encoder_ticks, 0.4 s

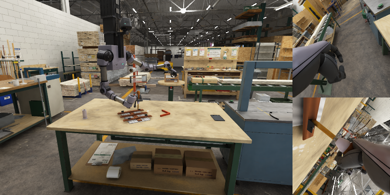R joints -8 -3 79 -101 86 -21, 358 22 908, 60 79 -10, -80 59 -13, 0, tips 35 63 103, 21 37 68, 5 36 68, -11 32 64, -25 29 62. L joints 34 53 54 34 -63 12, 503 773 1058, 0 1 -100, -78 -63 0, 2, tips 16 -34 109, 22 -58 110, 5 -43 74, -11 -40 66, -27 -38 59. Torso joints 548. Base. Camera 1084 -1553 1384, -39 88 -26, 92 40 0
1954,2015,2952,895,3031,1812,0,35,63,103,21,37,68,5,36,68,-11,32,64,-25,29,62,2440,2651,2661,2440,1332,2181,2,16,-34,109,22,-58,110,5,-43,74,-11,-40,66,-27,-38,59,548,0,0,2048

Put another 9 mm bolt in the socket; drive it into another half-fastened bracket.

1954,2016,2940,902,3031,1793,0,34,65,102,20,47,56,8,46,57,-9,43,52,-25,40,46,2437,2652,2664,2442,1332,2183,2,16,-34,109,22,-58,110,5,-43,75,-11,-40,66,-27,-37,59,547,0,0,2048
